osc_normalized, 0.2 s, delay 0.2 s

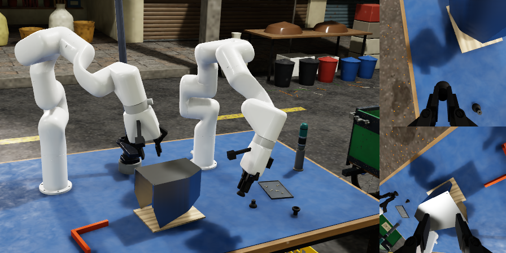R 482 -98 299, 1 29 -96, -44 -86 -26, 46. L 564 225 160, 0 -37 -93, -98 18 -8, 14. Camera 1767 -600 882, -84 42 -34, 43 90 5

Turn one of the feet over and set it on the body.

[0.050, 0.062, 0.003, 0.135, 0.093, -0.183, -0.03, -0.051, -0.039, 0.147, -0.175, 0.077, 0.128, 1.00]
